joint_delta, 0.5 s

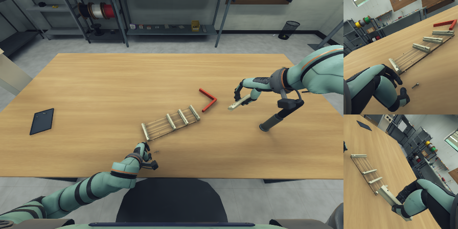R joints 71 99 -58 133 102 -56 39, 421 -246 252, 0 0 -100, 82 57 0, 8, tips 13 27 104, 17 49 105, 4 48 106. L joints 10 37 -55 141 24 -111 128, 299 100 30, 8 -34 -94, -94 -34 4, 3, tips 15 -28 90, 16 -51 91, 5 -37 62. Torso joints 227. Base. Head 0 48. Camera 143 -1 579, 55 0 -83, 0 -100 0

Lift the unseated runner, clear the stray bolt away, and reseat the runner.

R500500500500500500500492t501510497i501493497m500496498 L500500500500500500500499t500500500i500500500m500500499 B500500500
